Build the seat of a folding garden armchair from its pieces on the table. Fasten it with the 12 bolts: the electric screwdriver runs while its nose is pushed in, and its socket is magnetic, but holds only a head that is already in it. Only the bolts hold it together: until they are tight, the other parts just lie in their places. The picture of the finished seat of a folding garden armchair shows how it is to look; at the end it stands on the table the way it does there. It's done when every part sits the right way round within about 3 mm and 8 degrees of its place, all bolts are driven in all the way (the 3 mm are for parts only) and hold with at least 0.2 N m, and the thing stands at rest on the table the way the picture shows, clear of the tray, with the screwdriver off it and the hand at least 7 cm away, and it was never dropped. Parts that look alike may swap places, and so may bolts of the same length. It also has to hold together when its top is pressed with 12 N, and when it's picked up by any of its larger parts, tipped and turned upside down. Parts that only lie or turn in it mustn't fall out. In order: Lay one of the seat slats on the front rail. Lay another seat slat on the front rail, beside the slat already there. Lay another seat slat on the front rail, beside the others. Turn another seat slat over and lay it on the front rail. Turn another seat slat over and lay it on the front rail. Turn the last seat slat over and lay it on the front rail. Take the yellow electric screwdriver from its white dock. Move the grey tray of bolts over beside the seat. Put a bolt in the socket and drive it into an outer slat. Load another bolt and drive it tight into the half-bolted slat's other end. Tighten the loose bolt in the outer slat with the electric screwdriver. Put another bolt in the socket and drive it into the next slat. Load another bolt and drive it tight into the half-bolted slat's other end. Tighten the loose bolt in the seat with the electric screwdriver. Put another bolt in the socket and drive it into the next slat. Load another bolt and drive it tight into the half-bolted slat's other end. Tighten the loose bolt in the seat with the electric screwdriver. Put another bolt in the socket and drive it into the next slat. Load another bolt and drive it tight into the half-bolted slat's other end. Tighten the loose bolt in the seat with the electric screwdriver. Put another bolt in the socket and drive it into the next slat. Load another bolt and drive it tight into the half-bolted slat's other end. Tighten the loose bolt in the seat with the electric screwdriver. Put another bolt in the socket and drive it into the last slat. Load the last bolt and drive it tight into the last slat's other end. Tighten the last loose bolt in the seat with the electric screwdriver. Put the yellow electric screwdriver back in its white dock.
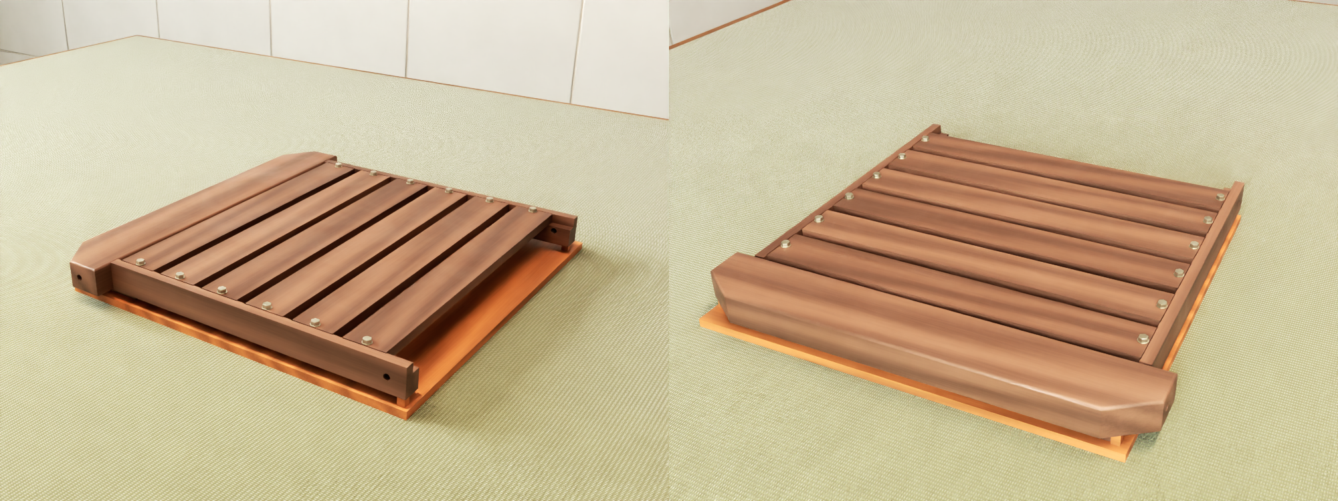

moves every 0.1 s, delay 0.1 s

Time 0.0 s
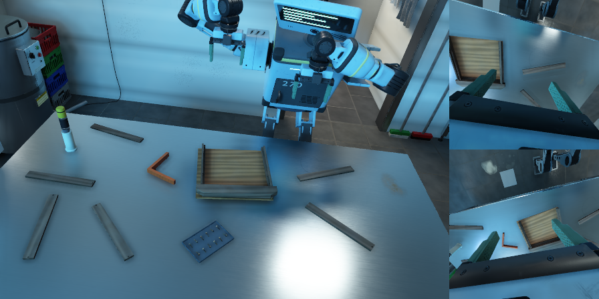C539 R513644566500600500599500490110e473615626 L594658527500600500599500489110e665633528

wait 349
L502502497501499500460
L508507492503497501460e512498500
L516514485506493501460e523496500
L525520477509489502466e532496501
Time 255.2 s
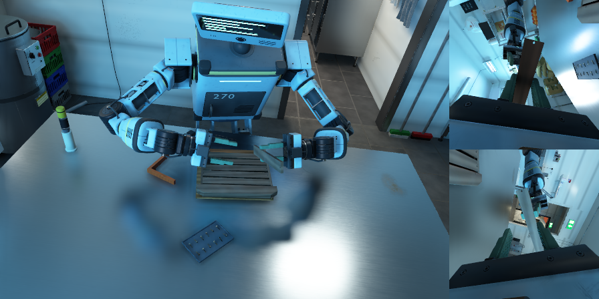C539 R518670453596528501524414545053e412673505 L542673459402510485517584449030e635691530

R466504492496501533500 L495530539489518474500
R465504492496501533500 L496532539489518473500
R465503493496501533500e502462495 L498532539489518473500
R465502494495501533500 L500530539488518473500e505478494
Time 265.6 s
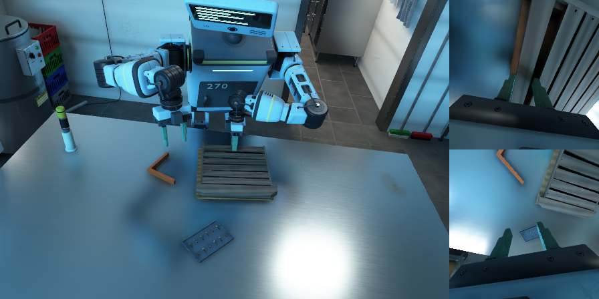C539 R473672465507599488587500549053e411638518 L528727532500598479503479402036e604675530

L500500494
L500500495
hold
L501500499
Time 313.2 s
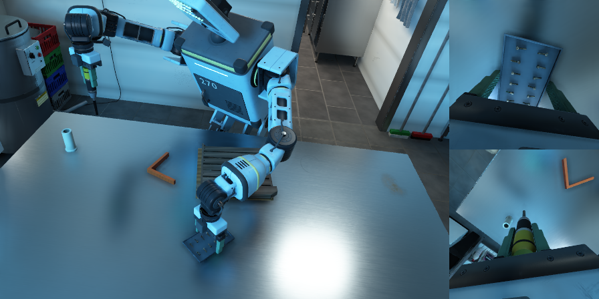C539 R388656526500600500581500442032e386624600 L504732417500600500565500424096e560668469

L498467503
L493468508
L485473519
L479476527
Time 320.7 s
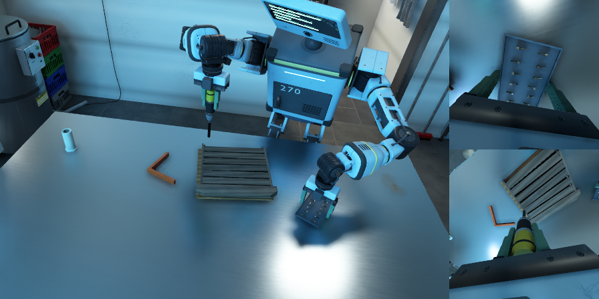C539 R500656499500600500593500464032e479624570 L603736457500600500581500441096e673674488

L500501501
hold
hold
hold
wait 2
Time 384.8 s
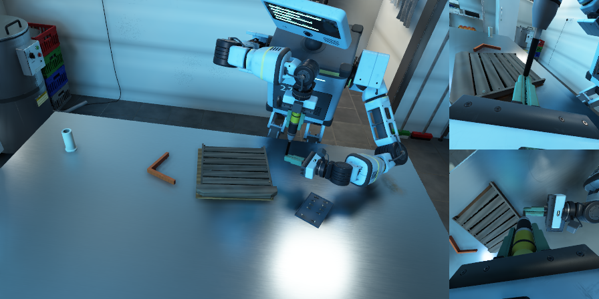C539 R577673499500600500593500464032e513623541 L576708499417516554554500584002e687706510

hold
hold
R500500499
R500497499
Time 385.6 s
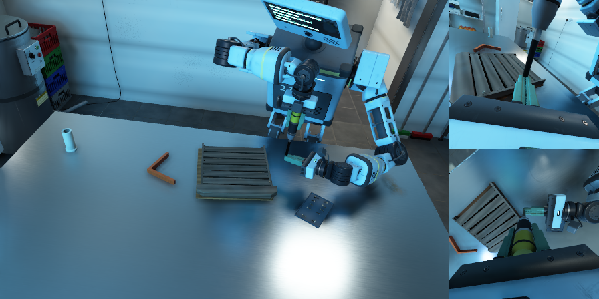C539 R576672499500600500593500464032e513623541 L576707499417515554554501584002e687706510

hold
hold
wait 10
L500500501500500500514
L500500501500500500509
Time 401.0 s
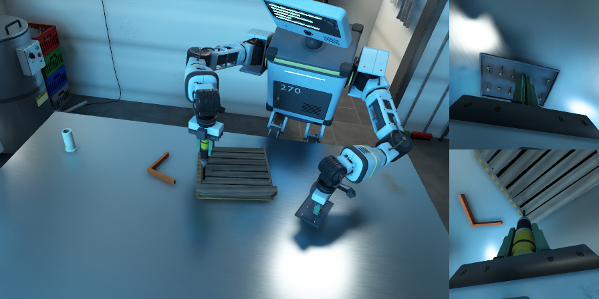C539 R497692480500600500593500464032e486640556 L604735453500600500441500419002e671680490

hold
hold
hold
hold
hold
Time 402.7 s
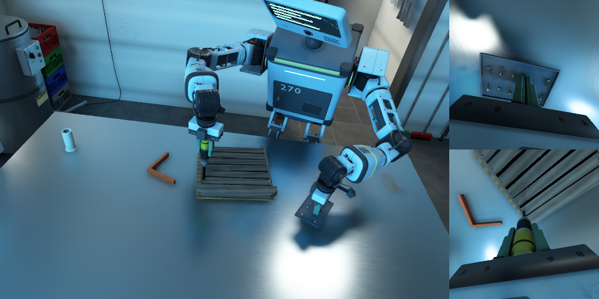C539 R497693480500600500593500464032e486641556 L604735453500600500441500419002e671680490

R500504500
hold
hold
R500504500
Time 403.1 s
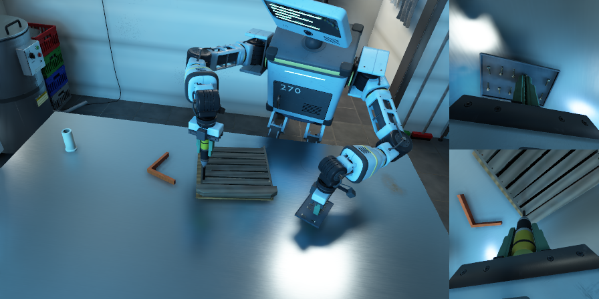C539 R497693480500600500593500464032e486641556 L604735453500600500441500419002e671680490

hold
hold
R500504500
hold
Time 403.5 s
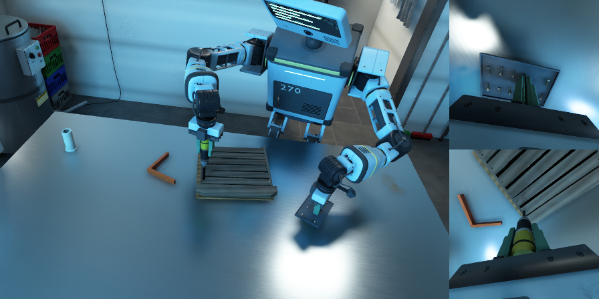C539 R497693480500600500593500464032e486641556 L604735453500600500441500419002e671680490

hold
hold
hold
hold
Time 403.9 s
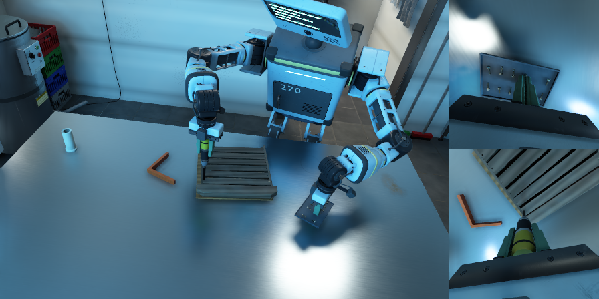C539 R497693480500600500593500464032e486641556 L604735453500600500441500419002e671680490

L500499500
R500504500 L500492500
L499482500500499501500
R500504500 L497471503502495502500
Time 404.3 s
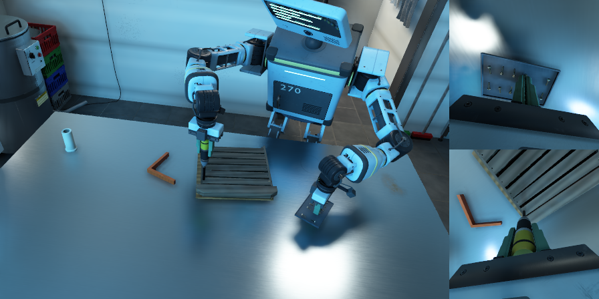C539 R497693480500600500593500464032e486641556 L604733453500600500441500419002e672679490

L496464506505490503500
R500504500 L493456509507485504500
L491452511509480505500
R500504500 L489450514512476506500e501481493
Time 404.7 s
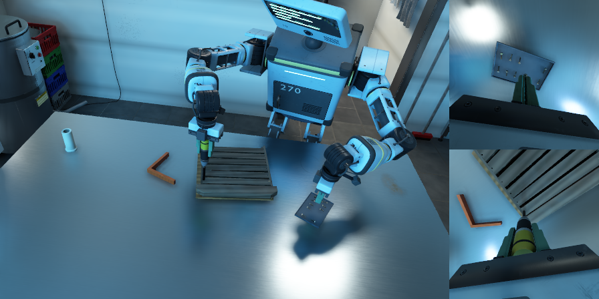C539 R497694480500600500593500464032e486641556 L602716456494600507456504410002e671674488

Re500499500 L489451516514474507500e504477493
R500504500 L487457518517469506500
R500503500 L485464520520465506500
L484480522523463505500
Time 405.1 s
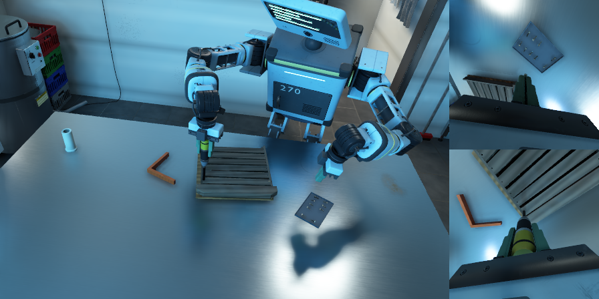C539 R497694480500600500593500464032e486640556 L597696463479595523496522403002e672668486

R500504500 L484490523526463503500
L485496523528464501500e509515505
L486497522529465500500
R500504500 L487498521530467499500
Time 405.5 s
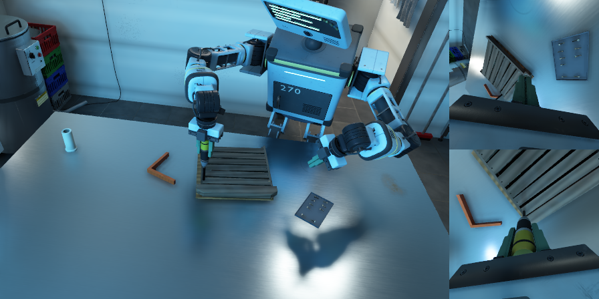C539 R497694480500600500593500464032e486641556 L590692473459582540542556429002e676675488

R500504500 L487498521532468497500
R500505500 L487497520534470495500
L488497520534472495500
L488496520536474494500
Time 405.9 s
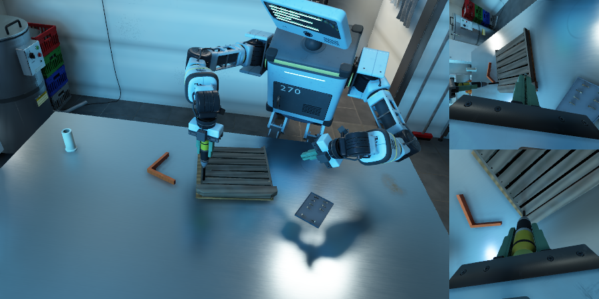C539 R497694480500600500593500464032e486641556 L585690482441563551567573487002e680682492

L488496520537475493500
L489496519538477492500
L490499518539478492500
L490510517539481492500
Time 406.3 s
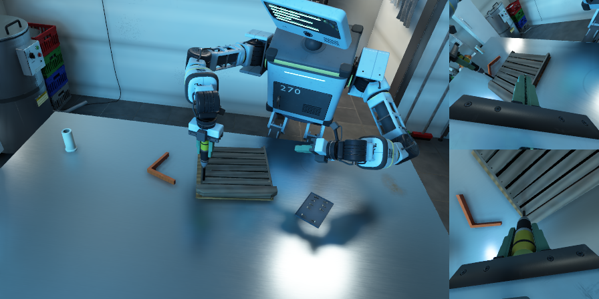C539 R497694480500600500593500464032e485641556 L580688491428540556568555548002e685690497

L492523517537485493500
L493535515532488494500
L494540512526491495500
L496534508518494496500
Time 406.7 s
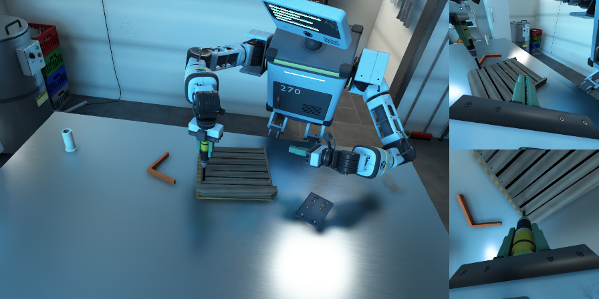C539 R497694480500600500593500465032e485641556 L577699498419520555558514580002e688701506

R500504500 L498522504511497497500
L499511501
hold
L500501500500500500500
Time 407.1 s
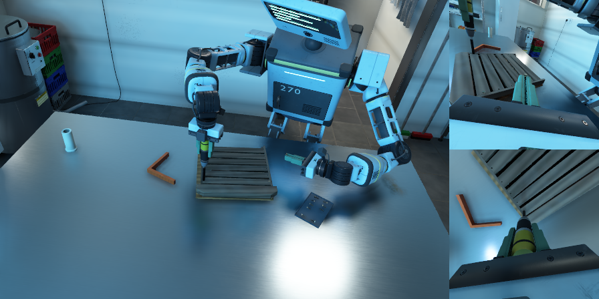C539 R497694480500600500593500464032e485641556 L576708499417515554555500584002e688704508

L500500500
hold
hold
hold
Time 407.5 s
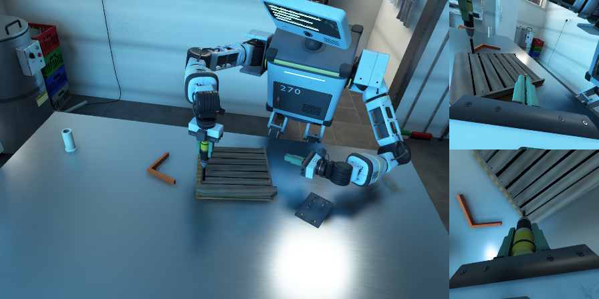C539 R497694480500600500593500464032e485641556 L576708499417515554554500584002e688704508

hold
hold
R500504500500499500500
R500503500500497500500
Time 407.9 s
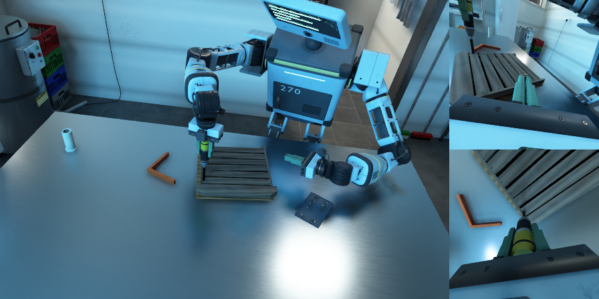C539 R497694480500600500593500464032e485641556 L576708499417515554555500584002e688704508

R500488500500497500500
R500466500
R508464501
R519481501e505488497
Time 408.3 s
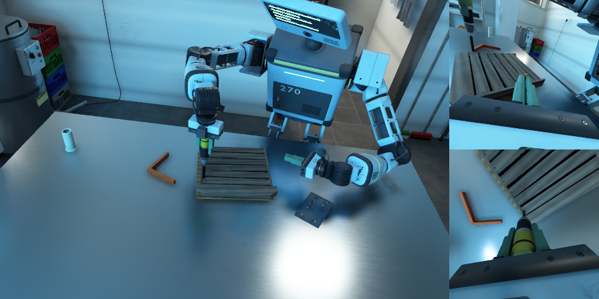C539 R498684480500600500594500467032e486637556 L576708499417515554555500584002e688704508

R532498501
R541502501
R548504502501501500500
R550501502e513497489
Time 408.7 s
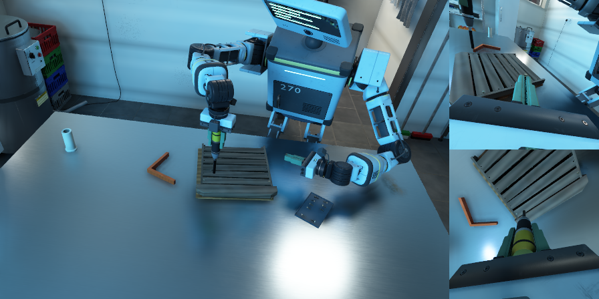C539 R512685480500600500594500467032e490636553 L576708499417515554555500584002e688703509

R551500502500501499500 Le501503499
R551500502e517496487
R551502503500501500500
R552499502
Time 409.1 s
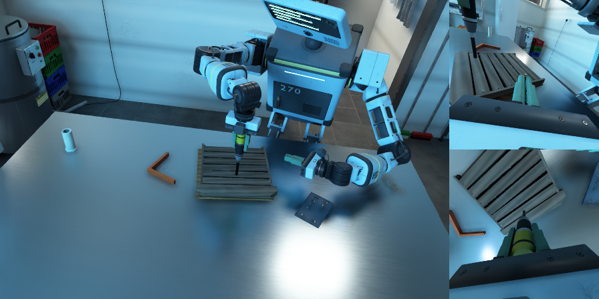C539 R536685481500600500594500465032e497634547 L576707499417515554555501584002e688703509

R551504503e525499484
R550502502500501499500
R541505502
R531510501
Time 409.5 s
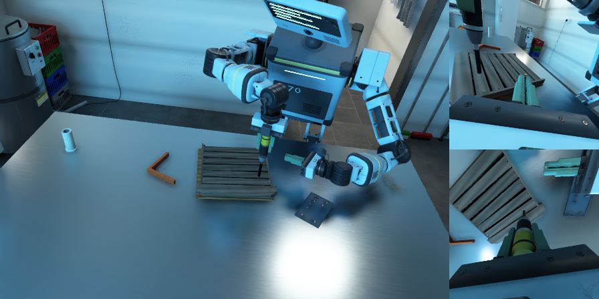C539 R555686482500600500593500464032e507635541 L576708499417515554555500584002e688703509

R517512500
R506511500
R500508501
R499505501
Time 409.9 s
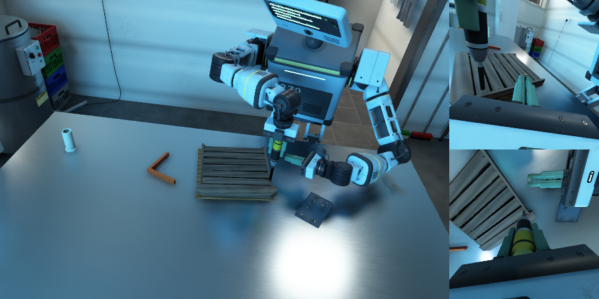C539 R561692482501600500593499464032e510637539 L576708499417515554555500584002e688703509

R500503499
R500501498
R501500499
R501500500
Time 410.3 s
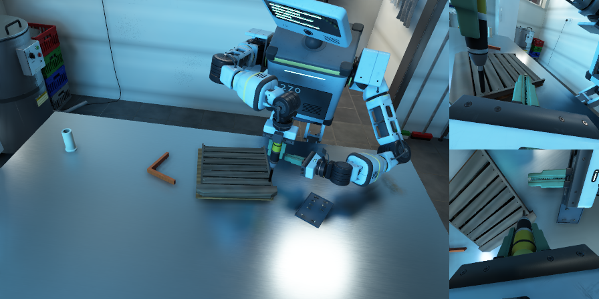C539 R561693481500600501593500464032e510638539 L576708499417515554555500584002e688703509

R502500501
R501500502e499496501
R500500502 Le501503499
R499500501e497499501
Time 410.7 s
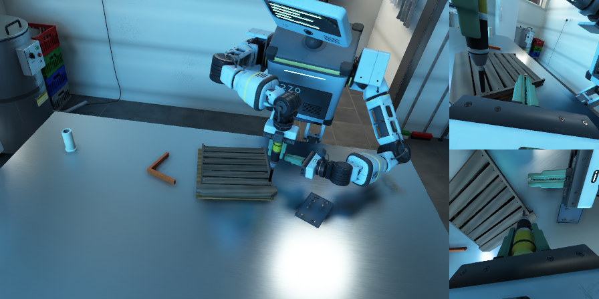C539 R562692482500600500593500464032e510637539 L576707499417515554554500584002e688703509

R497501500
R497499499
R499501499
R501502499
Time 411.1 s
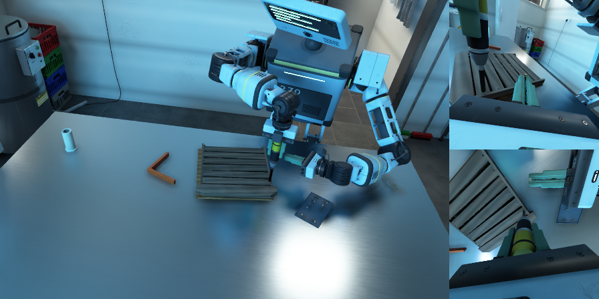C539 R561693482501600500593499464032e509637539 L576708499417515554554500584002e688704508

R502502500
R501503500
R501504500
R500505500
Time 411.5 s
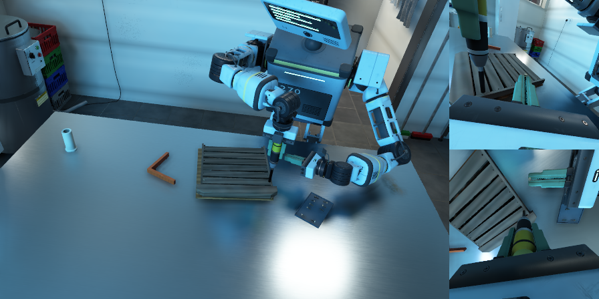C539 R561693482500600500593500464032e510637539 L576708499417515554555500584002e688704508

hold
R500504500
hold
R500504499
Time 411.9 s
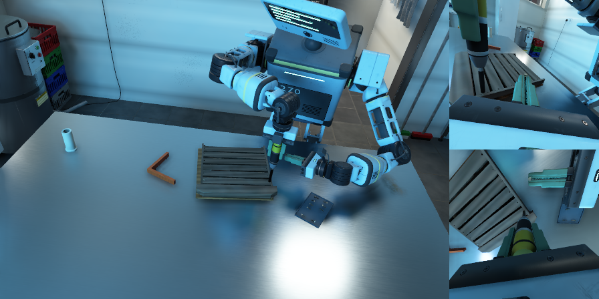C539 R561694482500600500593500464032e510637539 L576708499417515554555500584002e688704508

hold
R500504500
hold
hold
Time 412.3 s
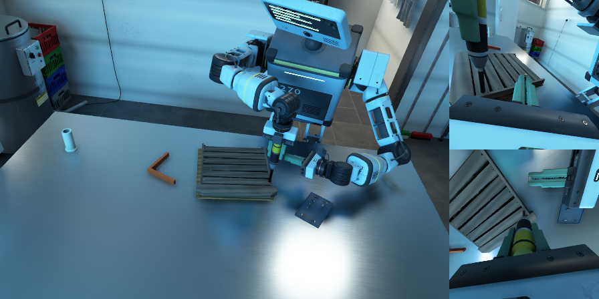C539 R561694482500600500593500464032e510638539 L576708499417515554555500584002e688704508

hold
R500504500
hold
R500504500
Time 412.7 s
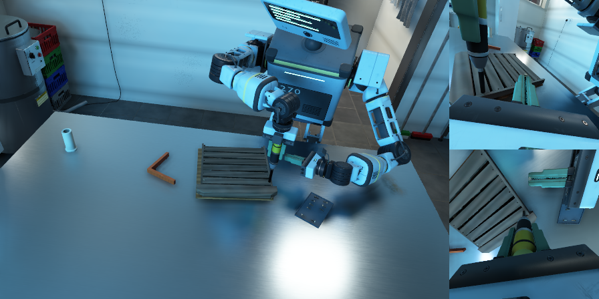C539 R561694482500600500593500464032e510638539 L576708499417515554555500584002e688704508

hold
hold
R500504500
hold
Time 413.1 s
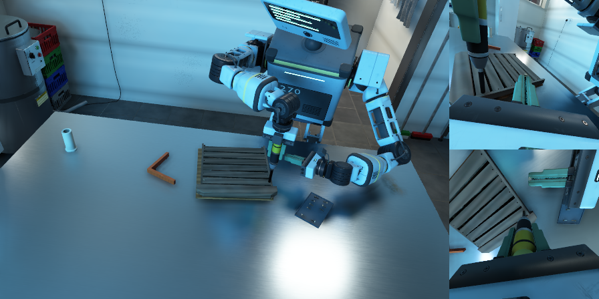C539 R561694482500600500593500464032e510638539 L576708499417515554555500584002e688704508

hold
hold
hold
hold
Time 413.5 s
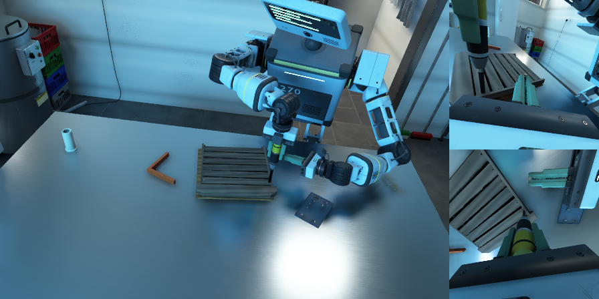C539 R561694482500600500593500464032e510638539 L576708499417515554555500584002e688704508

hold
hold
hold
hold
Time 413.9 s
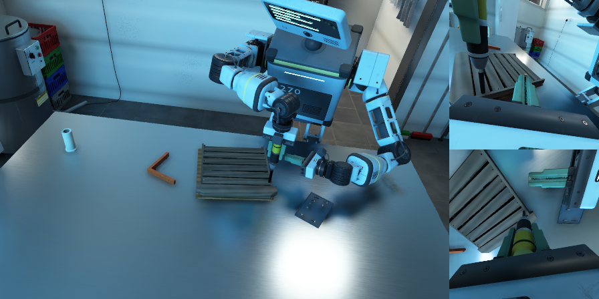C539 R561694482500600500593500464032e510638539 L576708499417515554555500584002e688704508

hold
hold
hold
hold
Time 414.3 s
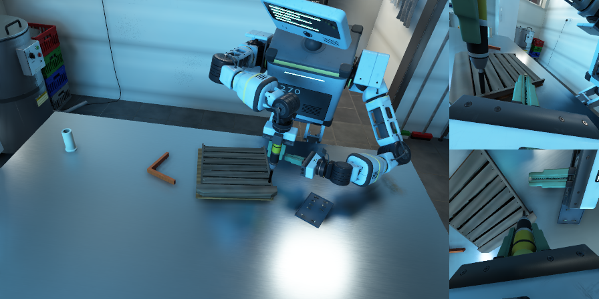C539 R561694482500600500593500464032e510638539 L576708499417515554555500584002e688704508

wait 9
R500503500500498500500
R500495500500496500500
R500474500
R500459501
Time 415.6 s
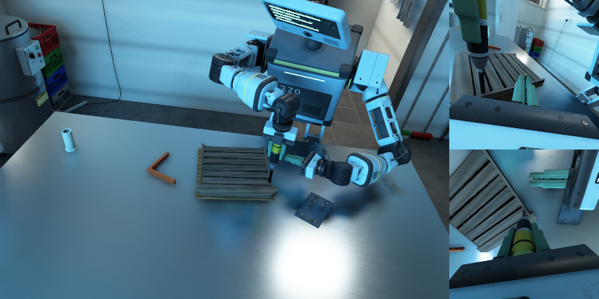C539 R561693482500600500595500467032e510636539 L576708499417515554555500584002e688704508

R502462503500501500500
R505472505e504483502
R507468507500502500500
R511464512500502500500
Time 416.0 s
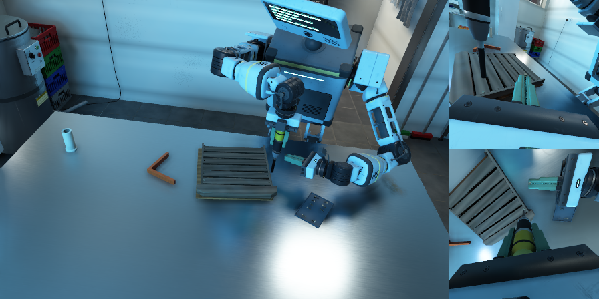C539 R563677483500600500594500466032e511628540 L576707499417515554555501584002e688703509

R518472521500502500500
R523480525e504485504
R522491523
R517500518
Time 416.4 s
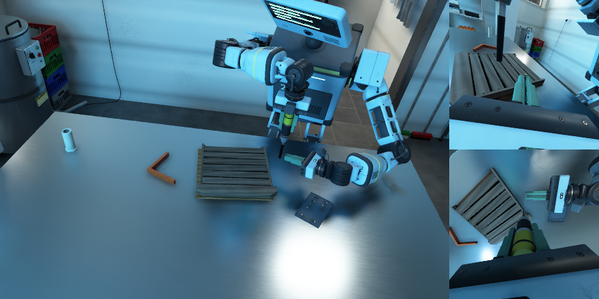C539 R570667492500600500593500464032e513622541 L576708499417515554555500584002e688704508

R513502513
R509503509
hold
R501500501
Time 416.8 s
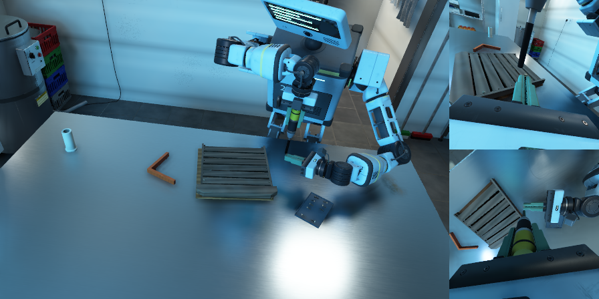C539 R576668497500600500593500464032e513622541 L576708499417515554555500584002e688704508

hold
hold
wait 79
R501501502
R502503504
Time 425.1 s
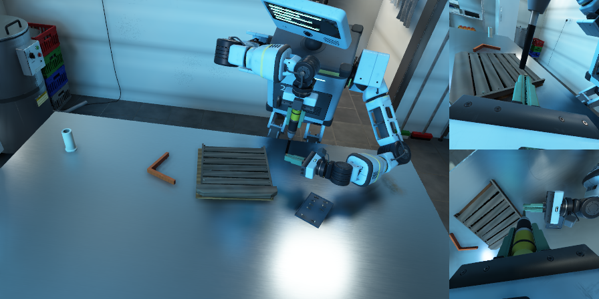C539 R576668497500600500593500464032e513623541 L576708499417515554555500584002e688704508

R503504505
R503504505
R502505504
R500504502
